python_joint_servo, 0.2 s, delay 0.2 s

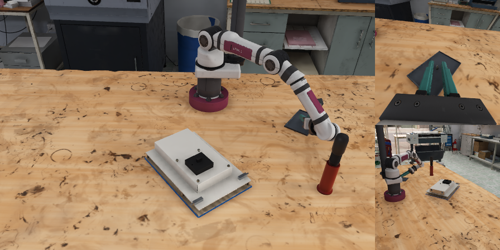R joints -45 83 48 -5 129 -13, 157 376 39, -91 0 -41, 0 100 0, 19. Camera 1276 -46 815, -80 -3 -60, -4 100 0
arm.servo_j([-0.781, 1.443, 0.839, -0.088, 2.254, -0.232])
arm.gripper.move(0.019)

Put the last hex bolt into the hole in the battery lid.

arm.servo_j([-0.784, 1.458, 0.821, -0.093, 2.267, -0.238])
arm.gripper.move(0.014)
